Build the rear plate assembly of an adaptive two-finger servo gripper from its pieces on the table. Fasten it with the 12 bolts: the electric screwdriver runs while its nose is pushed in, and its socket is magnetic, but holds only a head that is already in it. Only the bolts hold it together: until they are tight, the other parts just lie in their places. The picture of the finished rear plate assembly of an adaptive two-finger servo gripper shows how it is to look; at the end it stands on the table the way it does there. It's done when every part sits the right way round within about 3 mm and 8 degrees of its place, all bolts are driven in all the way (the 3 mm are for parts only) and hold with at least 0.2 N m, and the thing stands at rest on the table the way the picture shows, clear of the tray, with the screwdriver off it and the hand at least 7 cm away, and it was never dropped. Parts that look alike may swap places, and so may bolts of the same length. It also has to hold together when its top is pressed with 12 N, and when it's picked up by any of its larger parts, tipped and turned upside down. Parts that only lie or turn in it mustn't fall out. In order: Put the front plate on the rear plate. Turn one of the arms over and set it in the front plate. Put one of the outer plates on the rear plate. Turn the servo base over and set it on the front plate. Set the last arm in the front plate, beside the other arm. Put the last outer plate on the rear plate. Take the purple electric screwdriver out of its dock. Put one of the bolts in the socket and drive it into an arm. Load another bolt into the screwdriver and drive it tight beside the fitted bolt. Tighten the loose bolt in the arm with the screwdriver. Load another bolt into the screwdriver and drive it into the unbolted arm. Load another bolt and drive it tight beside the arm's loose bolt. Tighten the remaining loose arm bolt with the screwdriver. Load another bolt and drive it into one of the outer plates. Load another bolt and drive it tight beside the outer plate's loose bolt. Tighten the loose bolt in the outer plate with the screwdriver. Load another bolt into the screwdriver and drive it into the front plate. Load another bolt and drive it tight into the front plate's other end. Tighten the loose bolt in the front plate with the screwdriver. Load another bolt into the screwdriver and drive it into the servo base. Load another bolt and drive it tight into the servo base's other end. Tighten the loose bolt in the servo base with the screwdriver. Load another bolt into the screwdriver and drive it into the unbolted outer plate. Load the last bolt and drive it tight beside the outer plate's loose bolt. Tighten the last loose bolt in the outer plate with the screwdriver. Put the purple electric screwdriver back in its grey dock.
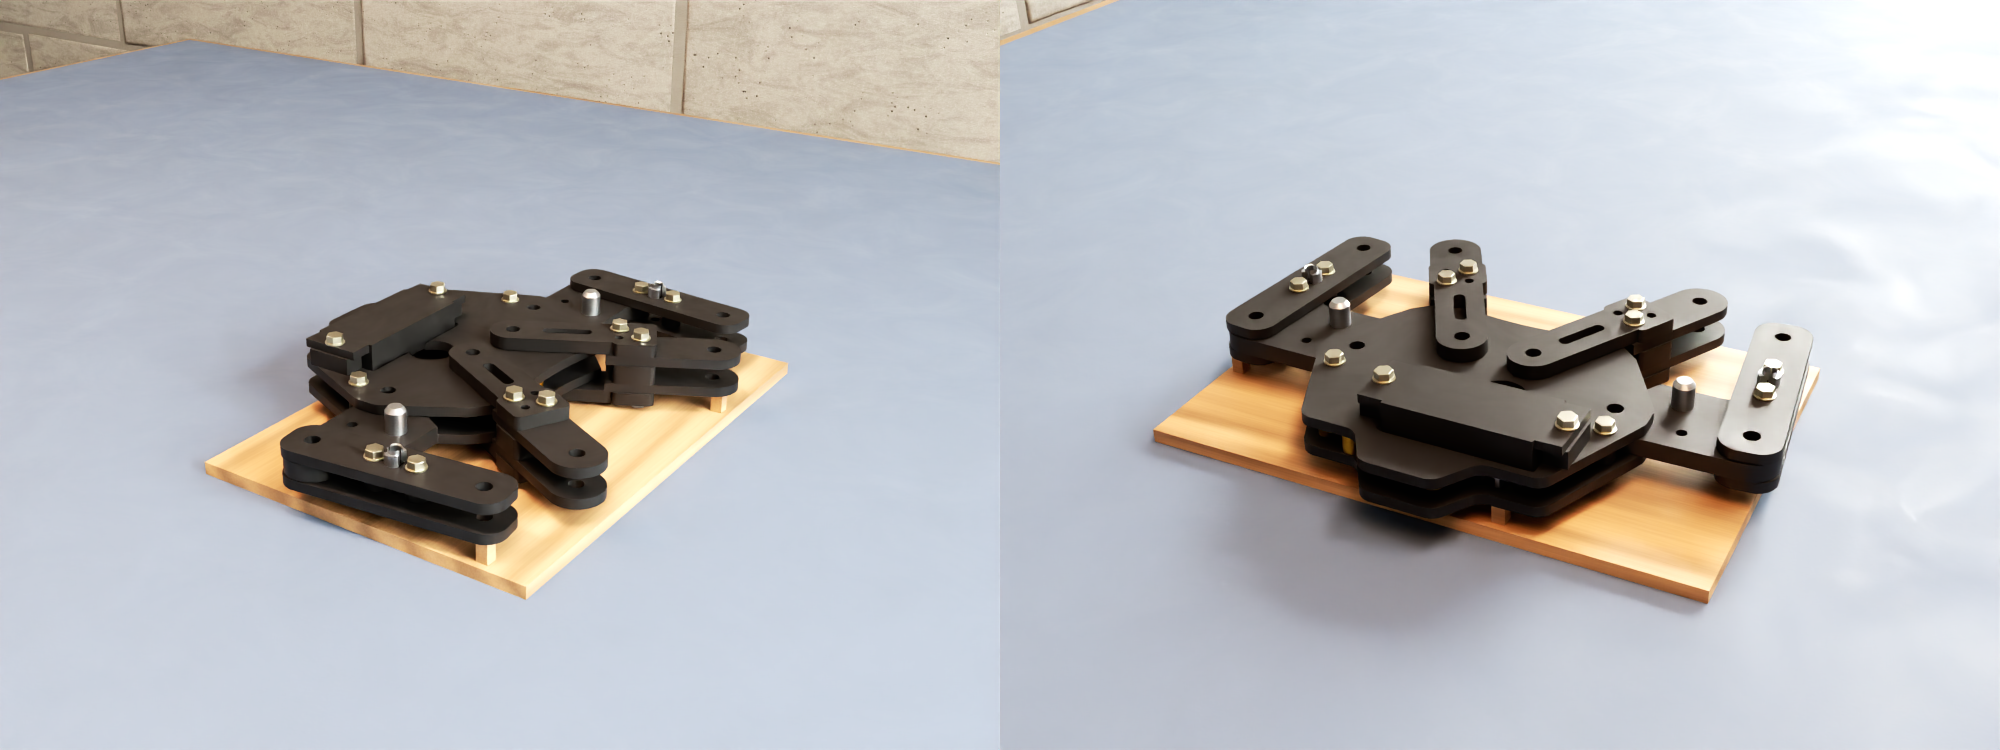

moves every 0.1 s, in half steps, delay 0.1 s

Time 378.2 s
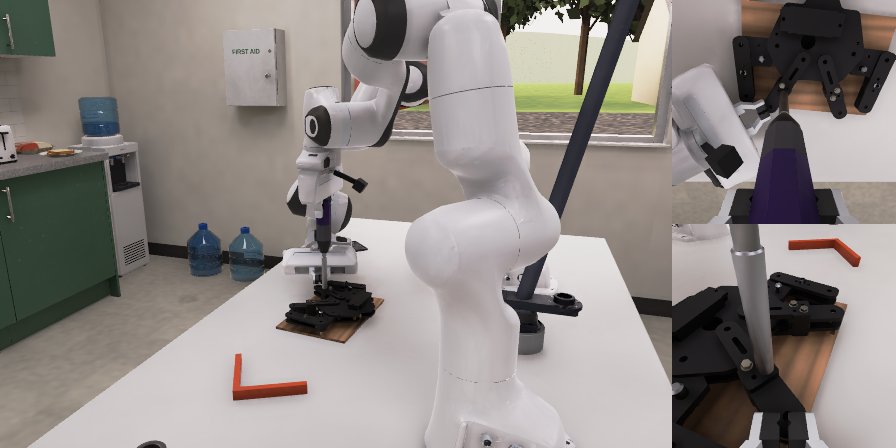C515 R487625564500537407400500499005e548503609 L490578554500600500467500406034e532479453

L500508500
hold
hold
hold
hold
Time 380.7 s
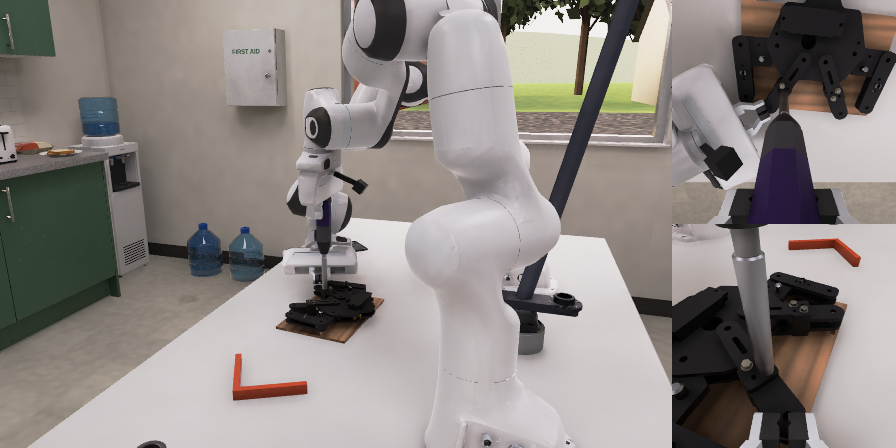C515 R487625564500537407400500499005e548503609 L490578554500600500467500406034e532479454

hold
hold
hold
hold
hold
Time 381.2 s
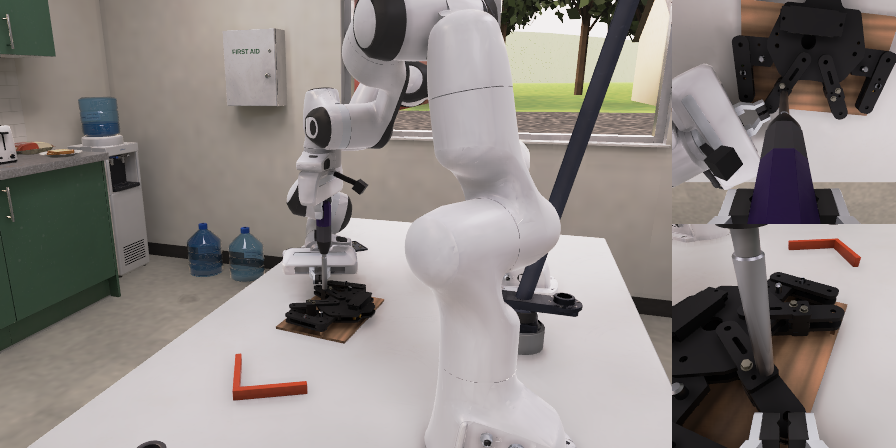C515 R487625564500537407400500499005e548503609 L490578554500600500467500406034e532479454

hold
hold
hold
hold
hold
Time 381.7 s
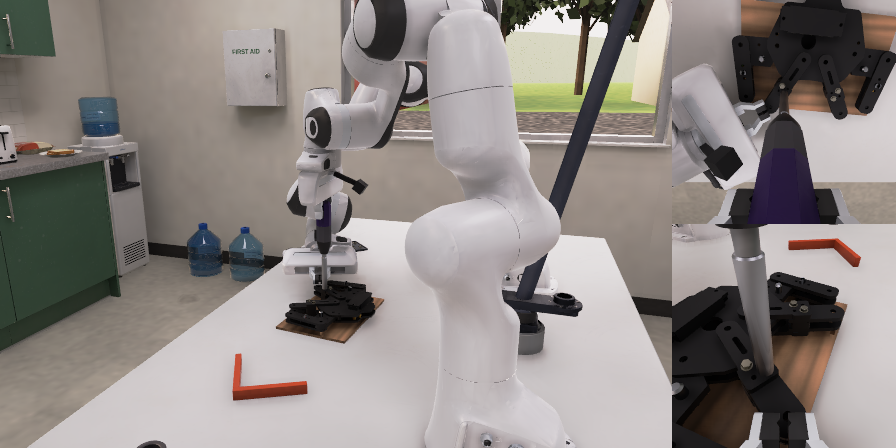C515 R487625564500537407400500499005e548503609 L490578554500600500467500406034e532479454

hold
hold
hold
hold
hold
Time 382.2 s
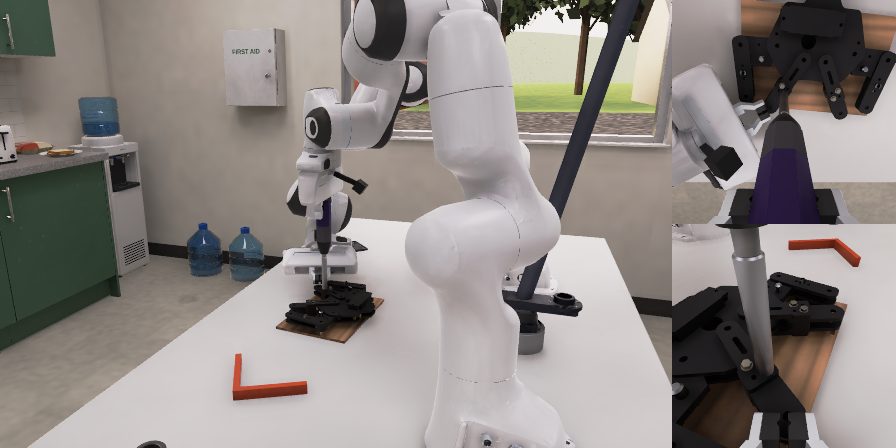C515 R487625564500537407400500499005e548503609 L490578554500600500467500406034e532479454

hold
hold
hold
hold
hold
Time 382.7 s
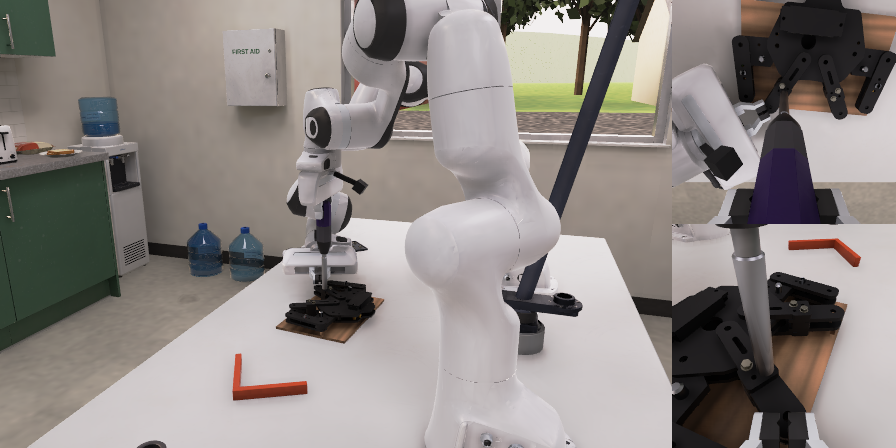C515 R487625564500537407400500499005e548503609 L490578554500600500467500406034e532479454

L499504498
L499498498
L499492498
L500488500
L504478500
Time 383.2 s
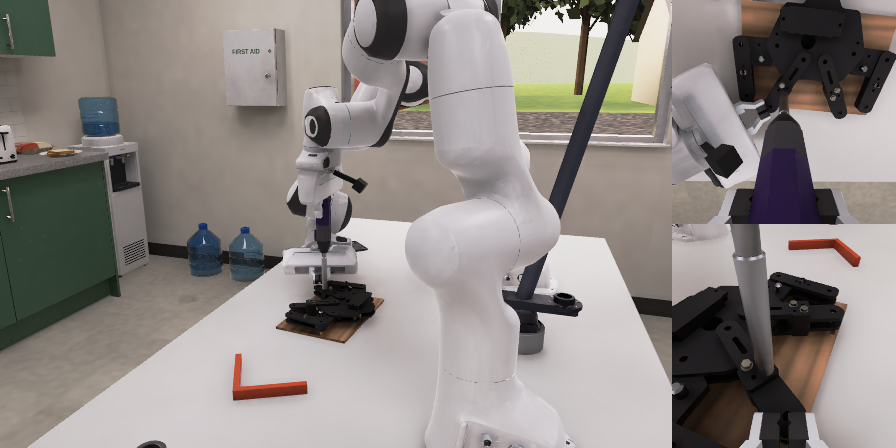C515 R487625564500537407400500499005e548503609 L490578554500600500467500406034e532479453

L509468500
L513476500
L517494498
L514506497
L509508500
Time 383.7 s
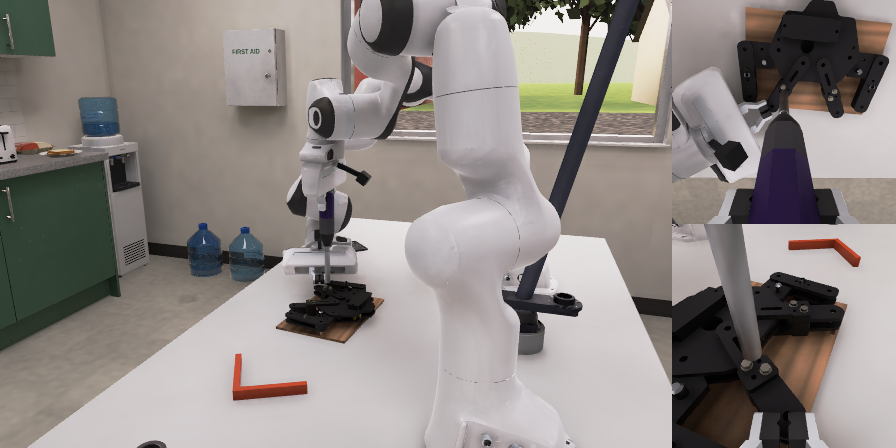C515 R487625564500537407400500499005e548503609 L492573554500600500467500406034e534477451

L502504499
hold
hold
hold
hold
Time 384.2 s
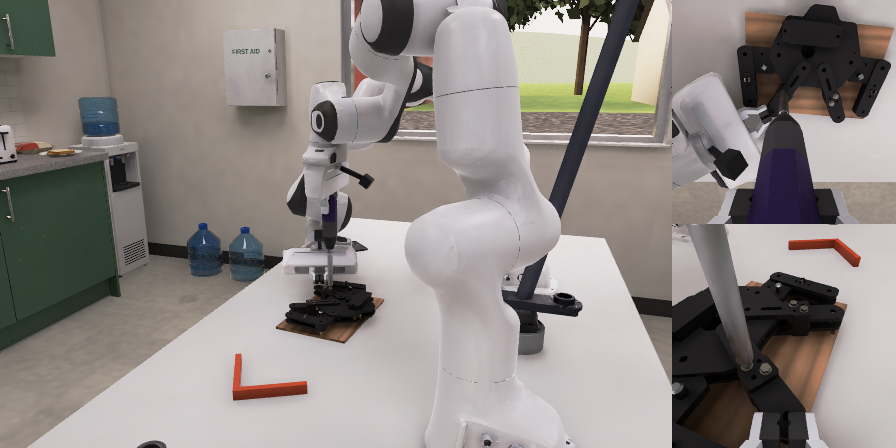C515 R487625564500537407400500499005e548503609 L494575554500600500467500406034e534477451

hold
hold
hold
hold
L501502502
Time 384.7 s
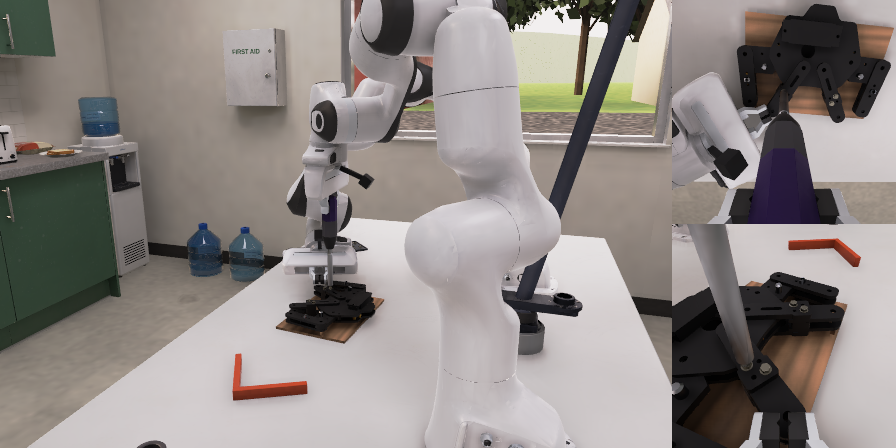C515 R487625564500537407400500499005e548503609 L494575554500600500467500406034e534477451

L501506502
L500506500
L500504500
hold
hold
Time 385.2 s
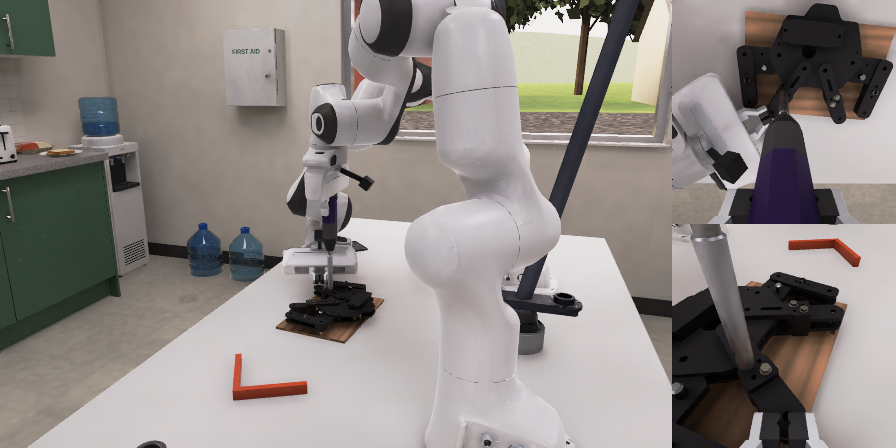C515 R487625564500537407400500499005e548503609 L494576554500600500467500406034e534478452

hold
hold
hold
hold
hold
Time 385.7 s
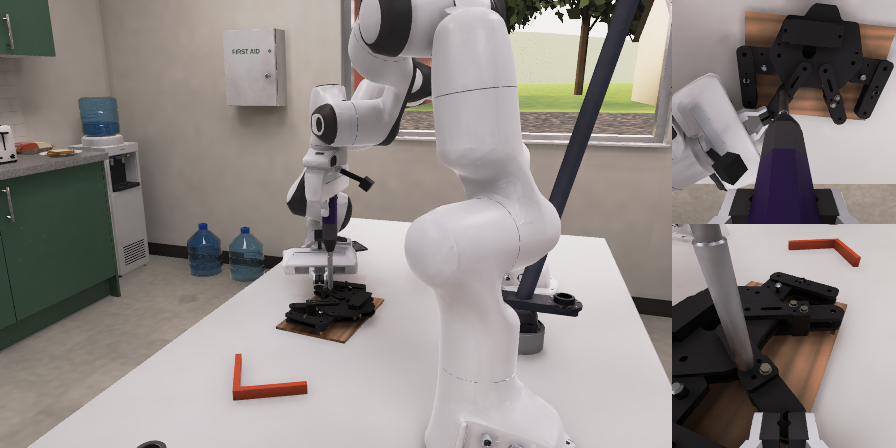C515 R487625564500537407400500499005e548503609 L494576554500600500467500406034e534478452

hold
L498500501
L498502501
L500504500
L500504500
L500506500
hold
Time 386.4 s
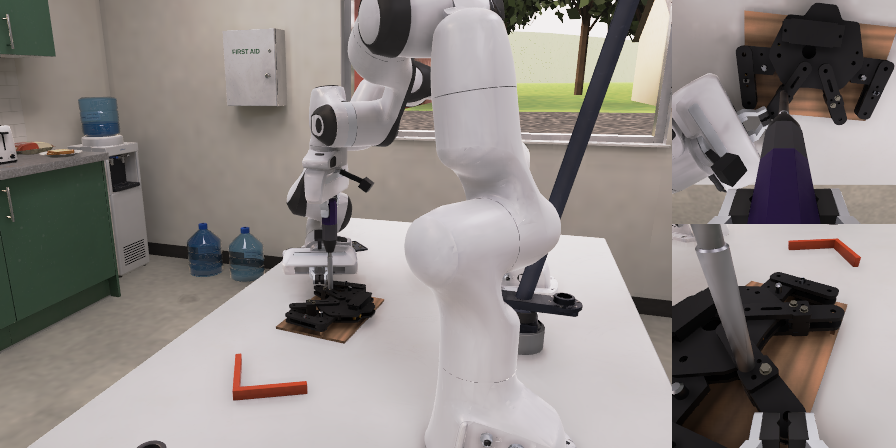C515 R487625564500537407400500499005e548503609 L494577554500600500467500406034e534478452

L500506500
L500508500
hold
hold
hold
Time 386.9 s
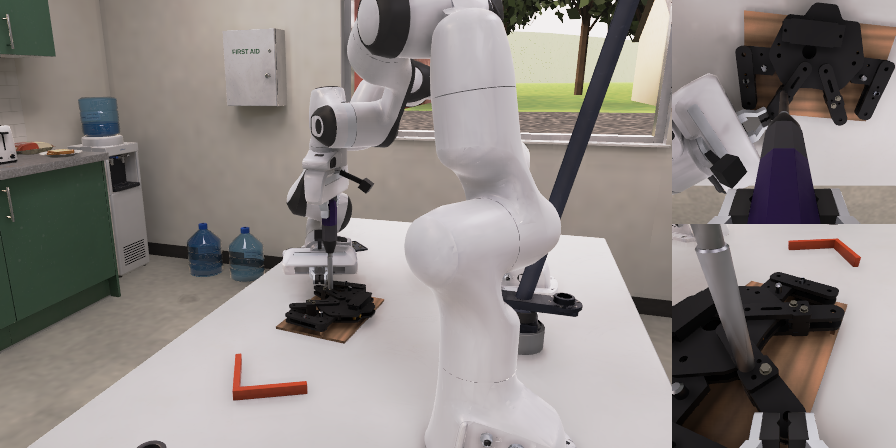C515 R487625564500537407400500499005e548503609 L493578554500600500467500406034e533478452

hold
hold
hold
L500508500
hold
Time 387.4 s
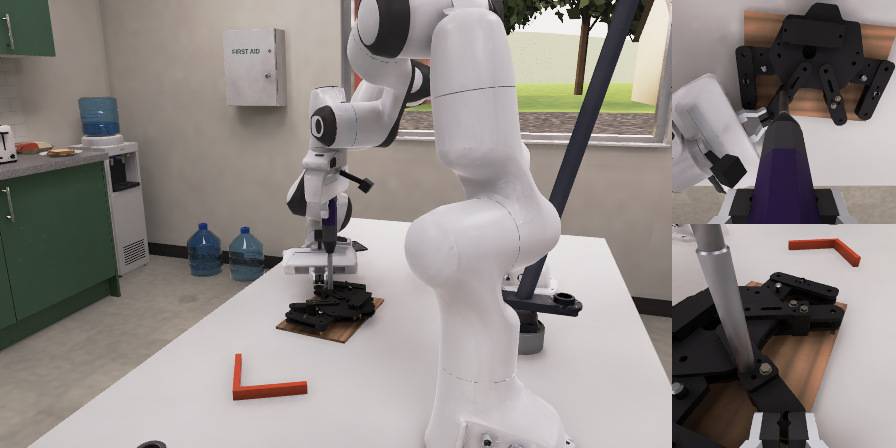C515 R487625564500537407400500499005e548503609 L493578554500600500467500406034e533478452

hold
hold
hold
L502508499
hold
